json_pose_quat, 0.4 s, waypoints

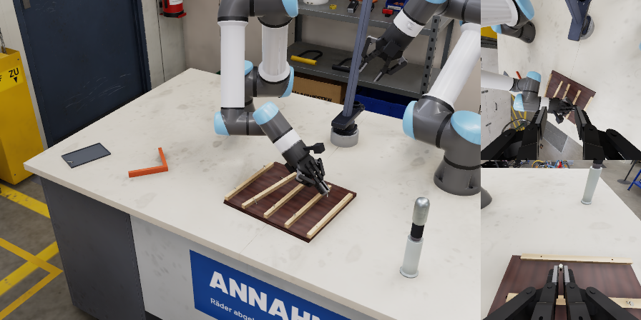R 405 97 76, 6 74 -67, 100 -6 2, 6. L 209 143 386, 13 -48 -87, -23 84 -50, 42. Camera 1658 631 1026, -71 -46 -54, -54 84 -2
{"right": {"position": [0.405, 0.097, 0.076], "rotation": [0.271, -0.663, -0.628, -0.303], "gripper": 0.006}, "left": {"position": [0.209, 0.143, 0.386], "rotation": [0.033, -0.127, 0.958, -0.256], "gripper": 0.042}}

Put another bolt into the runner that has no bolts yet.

{"right": {"position": [0.391, 0.129, 0.060], "rotation": [0.289, -0.668, -0.606, -0.320], "gripper": 0.000}, "left": {"rotation": [0.032, -0.127, 0.958, -0.257]}}
